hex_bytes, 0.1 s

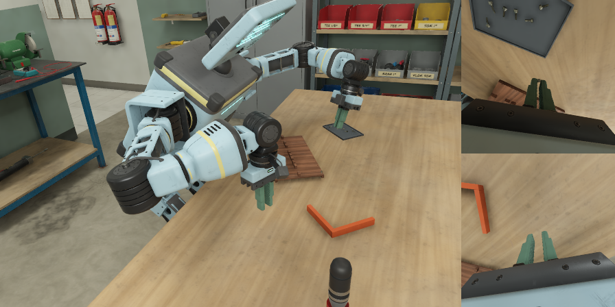R 46 567 785, 0 100 0, -78 0 -63, 17. L 368 602 1310, -29 94 -17, 49 -1 -87, 6. Base. Camera 674, -3 47 88, 100 7 0

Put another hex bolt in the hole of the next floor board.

800800800800800800D9479885A8138838A29F6FFF800800800
